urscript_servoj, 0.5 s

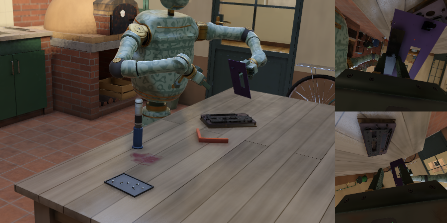R joints 62 52 -52 103 -89 77 -65, 487 -135 211, -1 82 -57, -98 10 16, 43. L joints 97 67 -107 108 -36 54 72, 444 163 206, -3 -92 -39, 100 -2 -1, 27. Torso joints 282. Base. Camera 1783 -1608 692, -69 66 -30, 68 73 5
servoj([1.0864, 0.9096, -0.9127, 1.7981, -1.5497, 1.3495, -1.1432]) # right
rq_move(156) # right
servoj([1.6844, 1.1615, -1.8704, 1.8783, -0.6301, 0.9382, 1.2653]) # left
rq_move(192) # left
set_torso([0.282])
set_base([0.000, 0.000, 0.0000])

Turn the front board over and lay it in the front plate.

servoj([0.8120, 0.6186, -0.7562, 1.5814, -1.2098, 1.1556, -1.2072]) # right
servoj([1.4226, 0.9789, -1.6991, 1.9384, -0.1417, 0.6950, 1.3959]) # left
rq_move(205) # left
set_base([0.000, 0.000, -0.0001])
